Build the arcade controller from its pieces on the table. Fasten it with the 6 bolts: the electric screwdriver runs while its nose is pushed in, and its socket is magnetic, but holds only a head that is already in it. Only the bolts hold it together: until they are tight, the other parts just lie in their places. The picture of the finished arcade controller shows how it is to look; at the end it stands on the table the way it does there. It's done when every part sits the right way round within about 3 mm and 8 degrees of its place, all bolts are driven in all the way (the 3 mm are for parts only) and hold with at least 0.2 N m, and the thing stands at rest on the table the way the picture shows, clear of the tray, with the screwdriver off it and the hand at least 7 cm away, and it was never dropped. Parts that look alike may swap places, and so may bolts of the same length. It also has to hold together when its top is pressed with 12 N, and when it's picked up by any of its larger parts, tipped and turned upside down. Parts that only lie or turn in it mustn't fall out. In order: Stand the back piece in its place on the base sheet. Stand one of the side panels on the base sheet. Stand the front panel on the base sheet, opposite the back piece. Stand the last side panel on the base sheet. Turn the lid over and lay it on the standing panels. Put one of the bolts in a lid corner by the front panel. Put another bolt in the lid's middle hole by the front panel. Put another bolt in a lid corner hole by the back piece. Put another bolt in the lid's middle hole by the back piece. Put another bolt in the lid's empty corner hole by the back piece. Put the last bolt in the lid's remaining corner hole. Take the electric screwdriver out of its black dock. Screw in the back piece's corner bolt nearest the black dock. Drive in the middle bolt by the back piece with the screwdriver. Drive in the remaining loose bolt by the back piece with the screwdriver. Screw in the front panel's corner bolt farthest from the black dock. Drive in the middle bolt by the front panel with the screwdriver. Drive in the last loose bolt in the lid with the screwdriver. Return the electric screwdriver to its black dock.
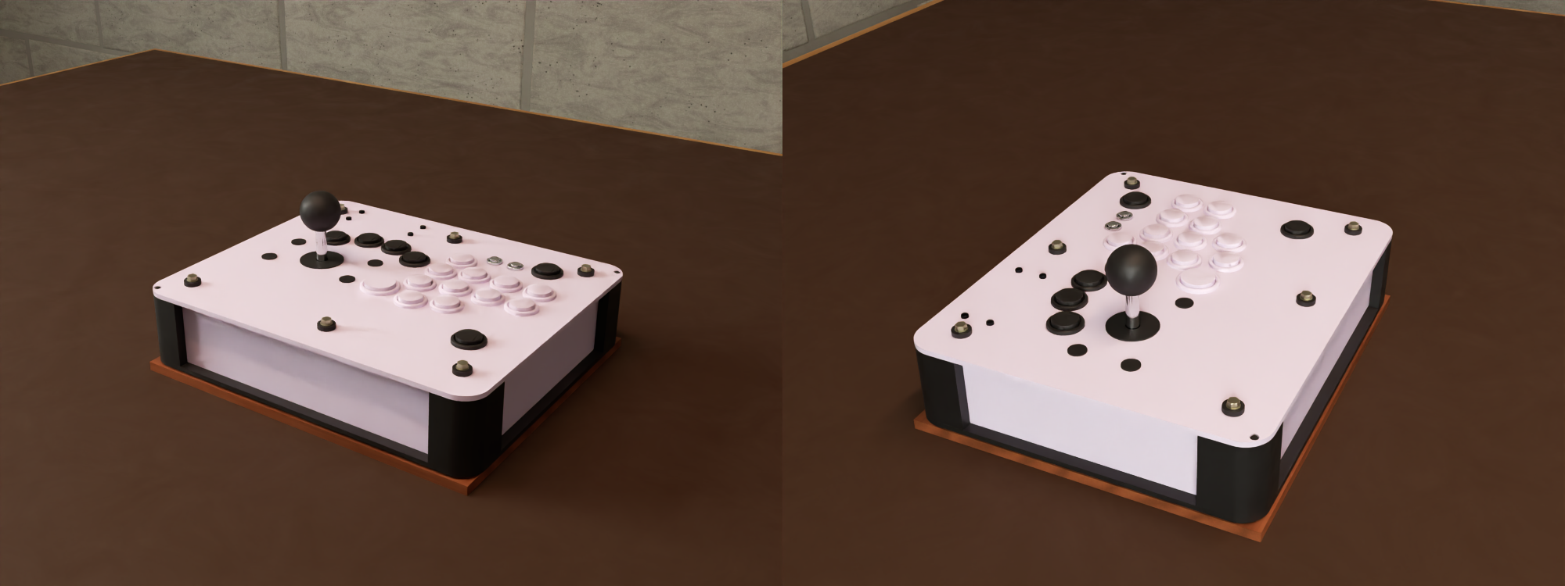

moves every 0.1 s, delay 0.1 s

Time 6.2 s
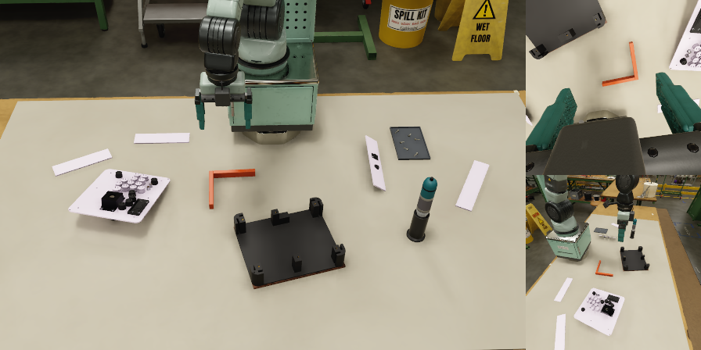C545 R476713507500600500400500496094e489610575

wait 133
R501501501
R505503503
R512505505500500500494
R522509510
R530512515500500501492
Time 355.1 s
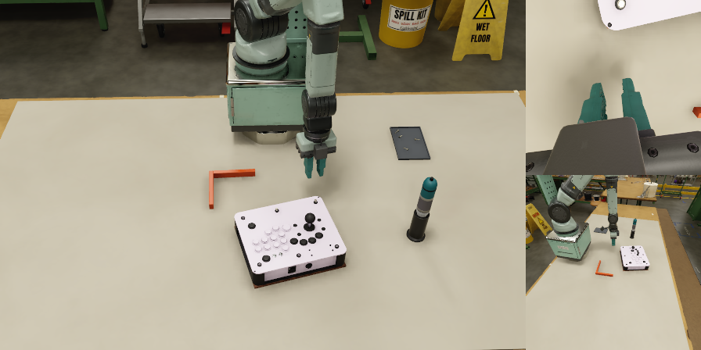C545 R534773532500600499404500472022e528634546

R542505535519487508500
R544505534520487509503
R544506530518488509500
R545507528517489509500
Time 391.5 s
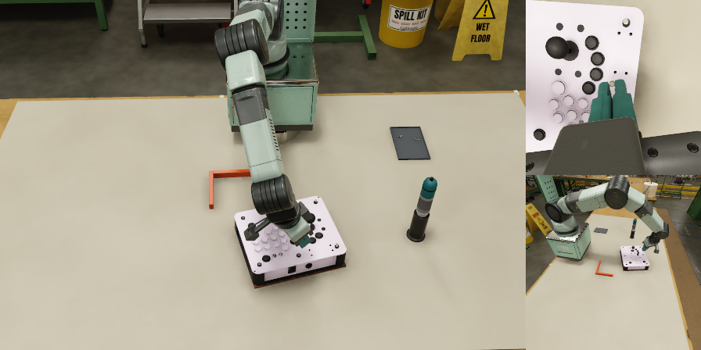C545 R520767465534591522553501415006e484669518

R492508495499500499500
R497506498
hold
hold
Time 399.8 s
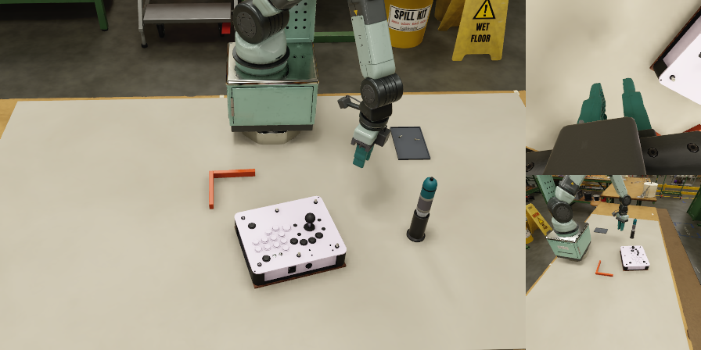C545 R562754524490599507442501418023e542631563

R525517545512531510504
R525519545513531508500
R525521544514532506500
R525521542514531505500
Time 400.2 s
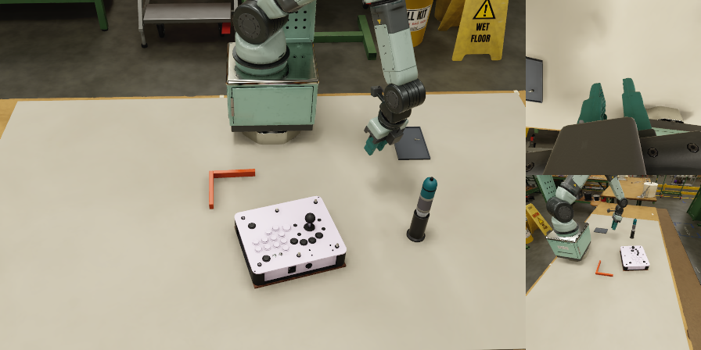C545 R572761542484595529413500451027e554639565

R525522542515532504500e512522490
R526521542515532502500
R527521542515532499500
R528520541515532498503
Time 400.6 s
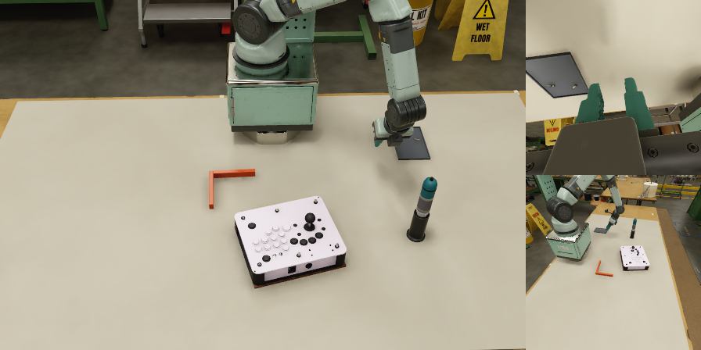C545 R584770562500584554400500500027e560650560

R528518542515532496500
R528514542514531495497e493518476
R527512540512529494500
R524512536510526494500
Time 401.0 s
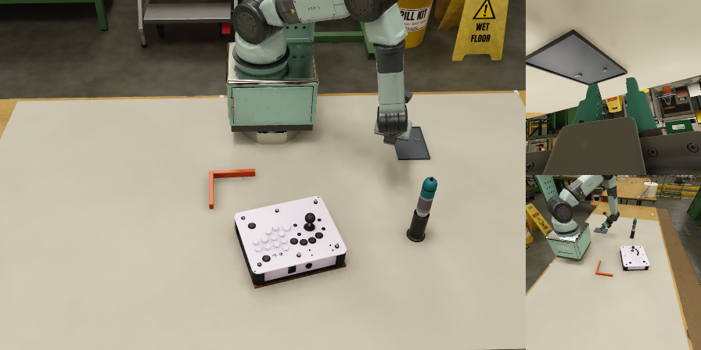C545 R596777580530571564410500543030e558658550

R517511528507520495500
R511510519505514496500
R506507510502508497500
R503504504501503498500
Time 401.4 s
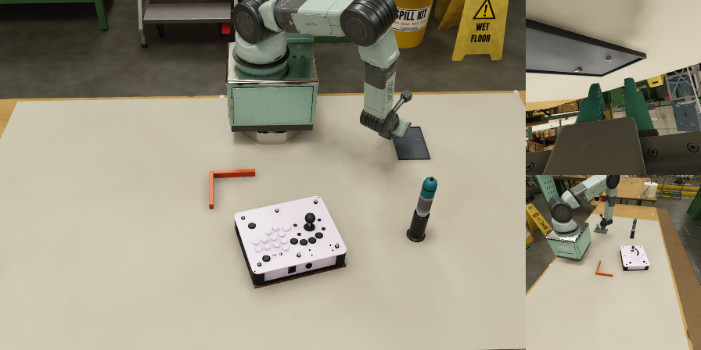C545 R603782591550562560424499565026e557667544

R501502501
hold
hold
hold
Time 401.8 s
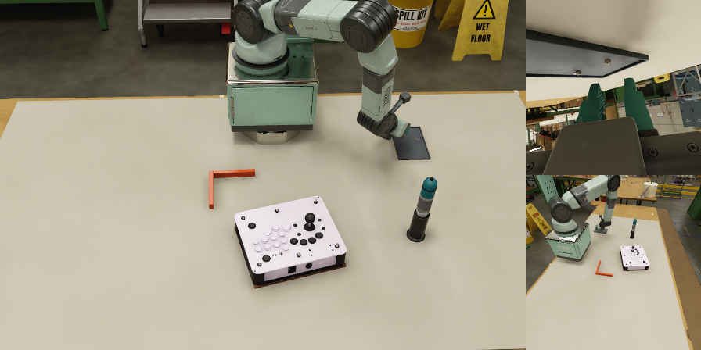C545 R603783591552562559425500566026e557667543

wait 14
R500500500500500500497
R500501500
R501503499500500500504
R501505499
R500505500
R500505500
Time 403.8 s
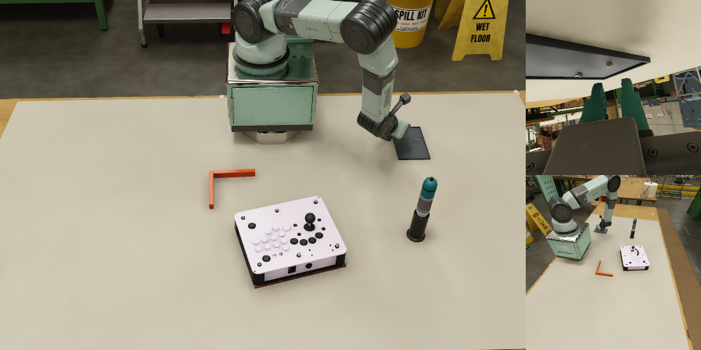C545 R603784591552562559425500566020e557669543

R500505500500501500495
R500505500
R500504500500500500497
R500504499e503503502
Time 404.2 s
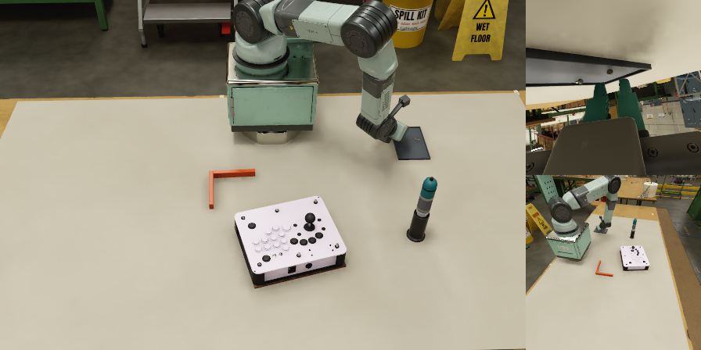C545 R603786591552562559425500566012e557671542

R500505499
R500504500
R500503500
R500502500
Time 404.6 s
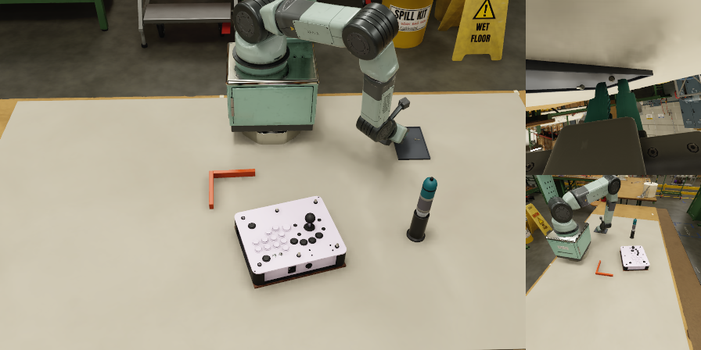C545 R603788591552562559425500566012e558672543

R499503500
R499503500
R500503500
R500502500
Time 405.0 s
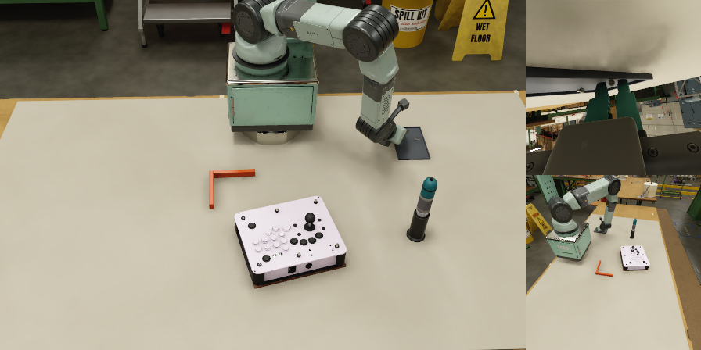C545 R603789591552562559425500566012e559673543

R500500500
hold
R500500500
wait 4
R500500500500500500488
hold
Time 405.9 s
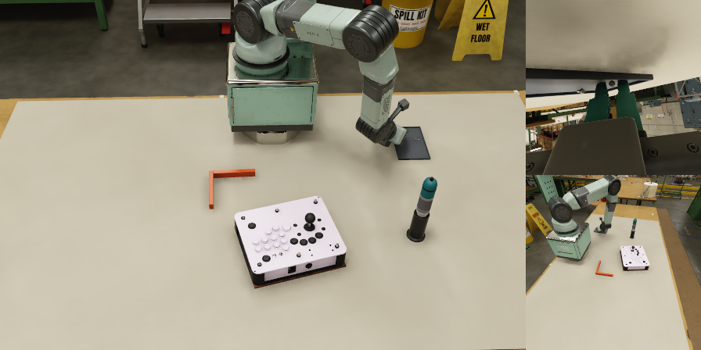C545 R603789591552562559425500566012e558673543

hold
hold
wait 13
R500497500
R500494499
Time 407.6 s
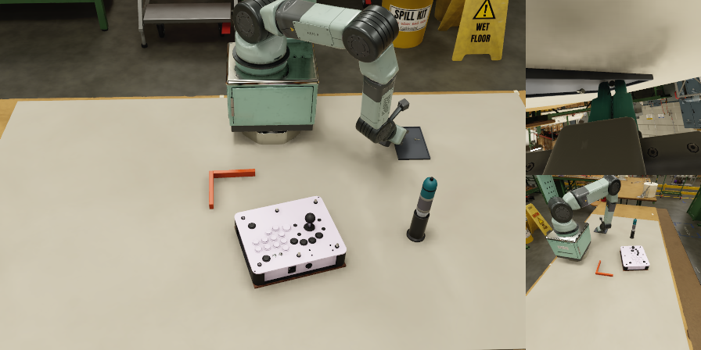C545 R603789591552562559425500566006e558673543

R497489496498499499500
R493486491495498497500
R487483482492496494500
R481481474488494492500
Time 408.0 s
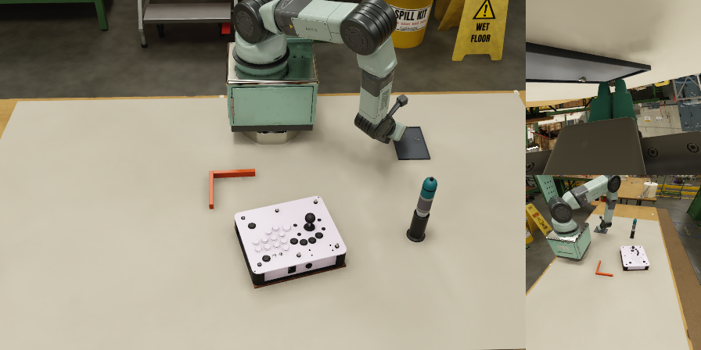C545 R601784589553563557424505565006e557669543

R476480467484492490500
R474480464481491489500
R471479461479489489500
R470480462479488489500
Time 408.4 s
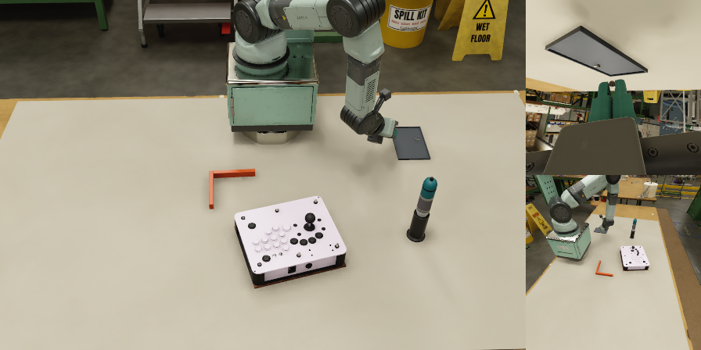C545 R590775573557568547419534548006e546654542

R468480460477487490500
R468481460477486491500
R469481460477485492500
R469482459477485493500
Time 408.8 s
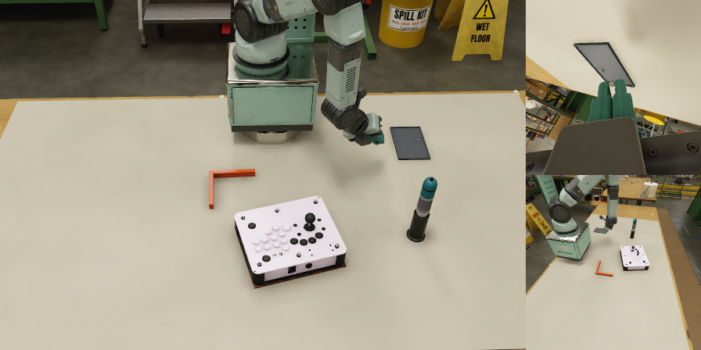C545 R576766556558573535419556517006e535642543

R471484458477484494500
R470485455477483495500e481482507
R471486456477483497500
R471488457478483498500
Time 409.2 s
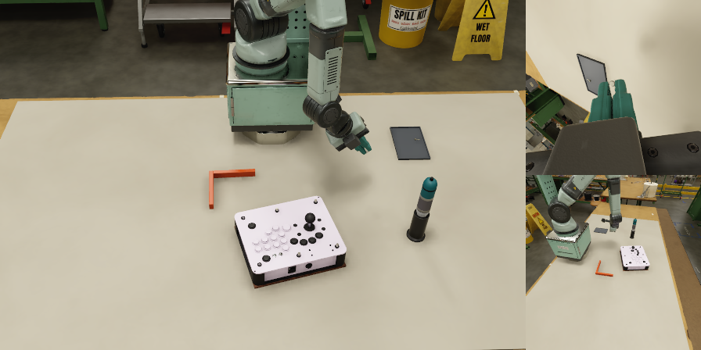C545 R564760538557579523424562478006e526635545

R470490458479483498500
R469492457481483499500
R469494454481482500500
R471497454482482501500
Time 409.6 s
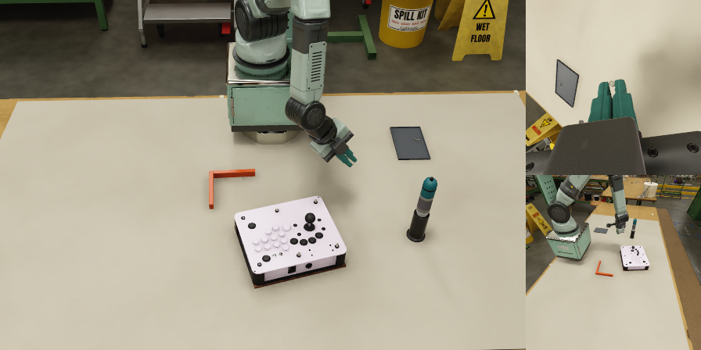C545 R553756523554582515434553448006e520632545

R471499455484483501500
R469500454485484501500e490509488
R467501456487485502500
R466502456487485502500
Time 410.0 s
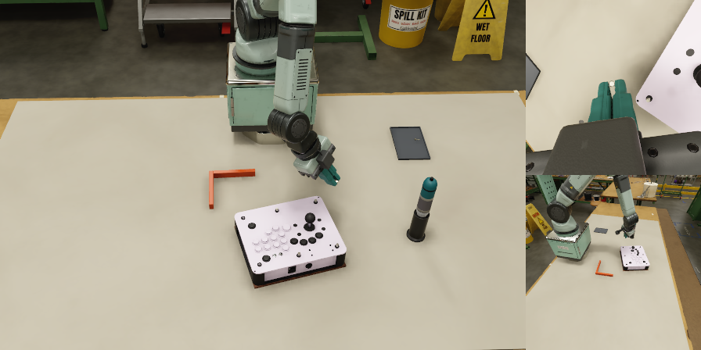C545 R539756501550586508451536420006e514636539

R466504457488485502500
R466506459489485502500
R465508461490486502500
R463509462490486502500e485521482
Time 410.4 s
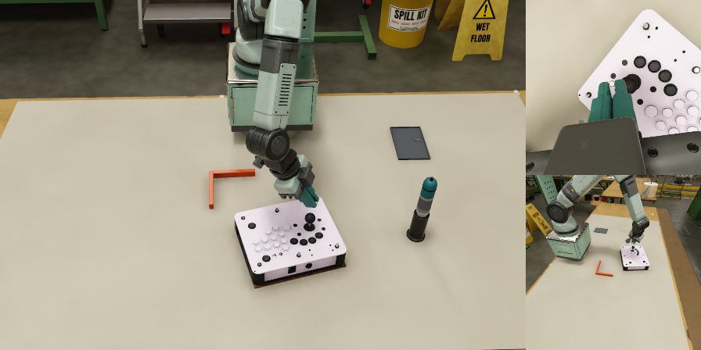C545 R526758486546588505467523408006e509641534

R462510463490487502500
R461510464491487502500
R462511465492487502500
R462511466493488502500
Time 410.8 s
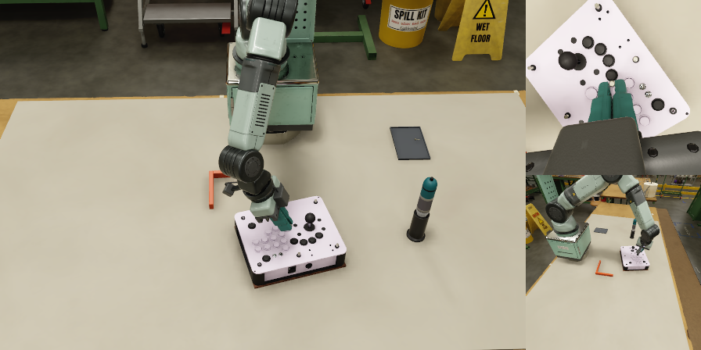C545 R508762469543590503488509401006e500653524

R466513470494489501500
R471513476495491501500
R479513482496494501500
R486511488497496501500
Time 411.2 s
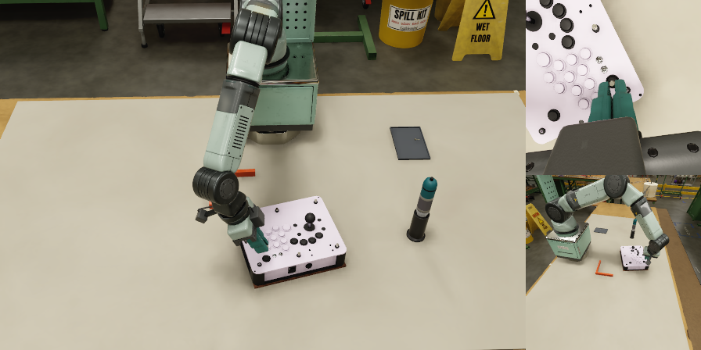C545 R497767460541591502500502400006e493662520

R494508494e499511496
R497506498
hold
hold
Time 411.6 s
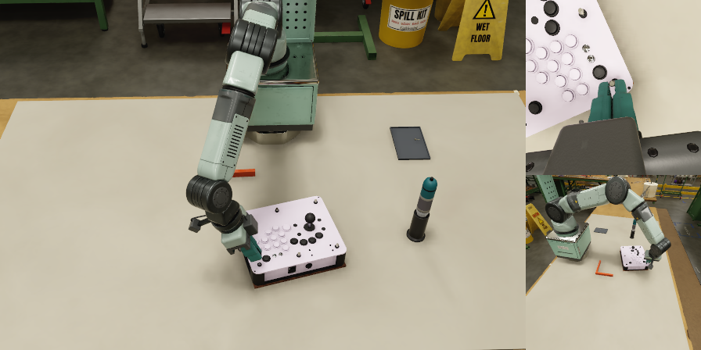C545 R494770457541591501503500400006e491667518

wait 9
R500501500
R500503500
R500505500
R500506500
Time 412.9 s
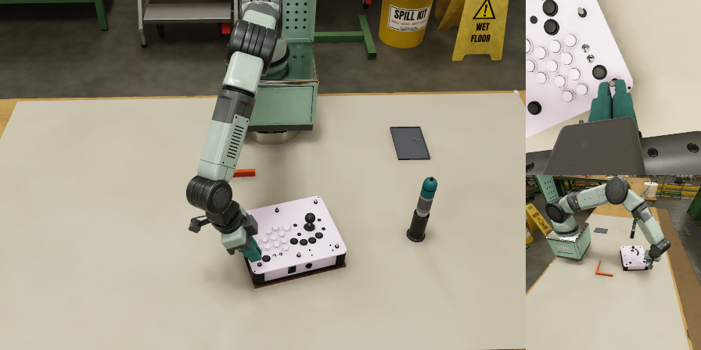C545 R494771457541591501503500400006e491668518

R500506500
R500505500
R500505500
R500505499
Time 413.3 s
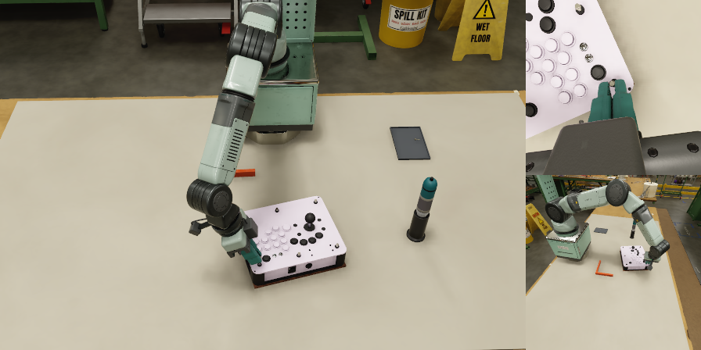C545 R494773457541591501503500400006e491669517

R500505499
R499503500
R499503500
R500503500
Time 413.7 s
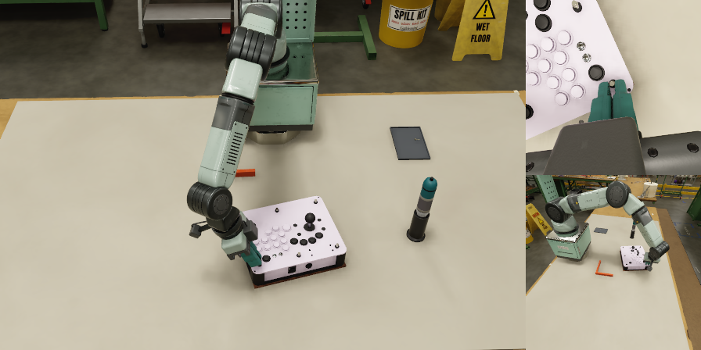C545 R494775457541591501503500400006e491670517

R501503500
R500503500
R500504500
R500503500
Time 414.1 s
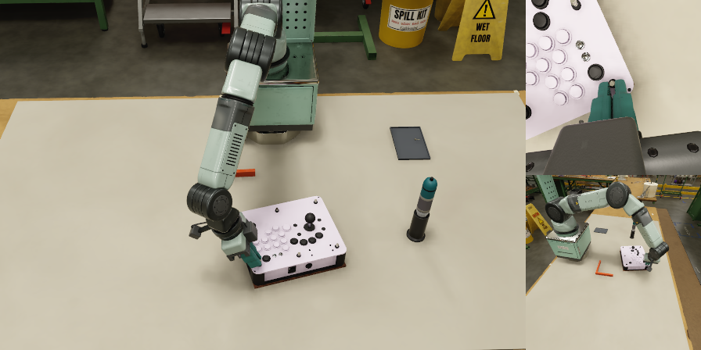C545 R494776457541591501503500400006e491671517

R501502500
hold
R500500500
hold
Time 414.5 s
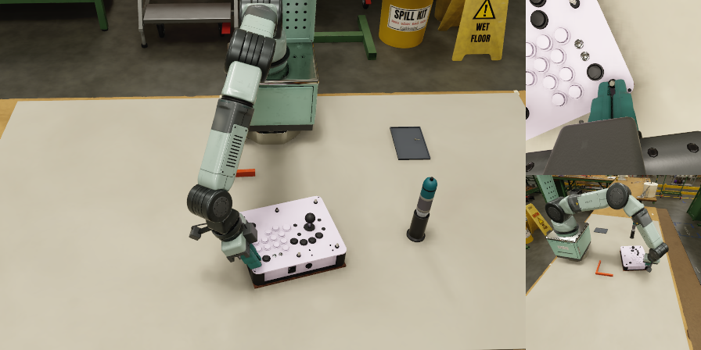C545 R494777457541591501503500400006e490672516

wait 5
R501500500500500500514
R501500500500500500508
hold
hold
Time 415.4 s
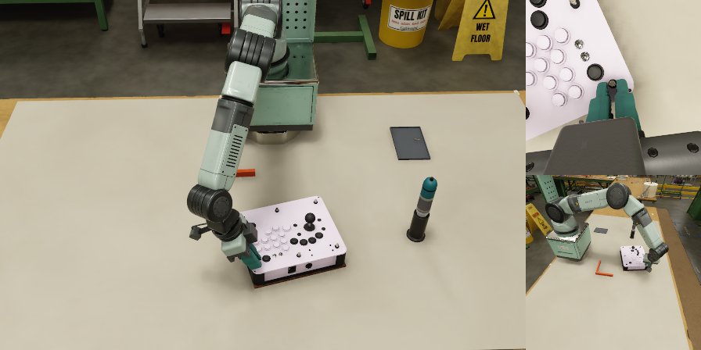C545 R494777457541591501503500400017e491672516

hold
hold
hold
hold
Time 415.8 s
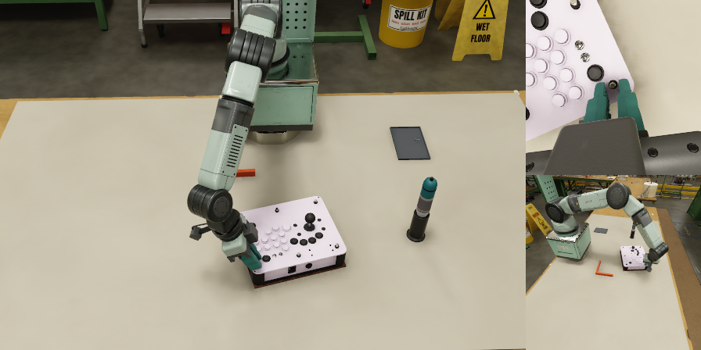C545 R494777457541591501503500400014e491672516

hold
hold
hold
hold
